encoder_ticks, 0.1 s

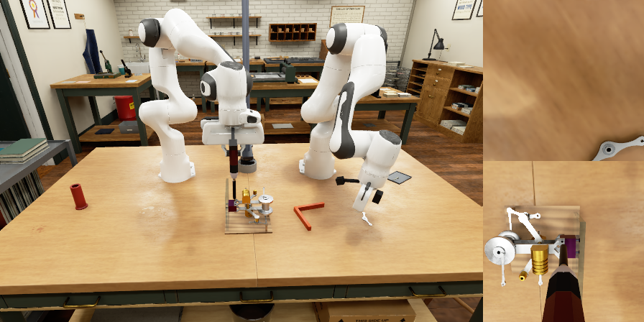R joints 12 -8 24 133 4 55 34, 450 -64 297, 0 -1 -100, 0 -100 1, 28. L joints -29 11 22 150 8 26 -139, 473 390 85, -8 -14 -99, -82 57 -2, 34. Camera 1300 -54 674, -90 2 -43, 2 100 -1
2189,1953,2325,3558,2091,2674,2440,28,1721,2170,2301,3753,2142,2339,468,34

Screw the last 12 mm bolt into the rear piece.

2189,1952,2325,3557,2091,2676,2440,0,1708,2174,2301,3767,2107,2310,378,34
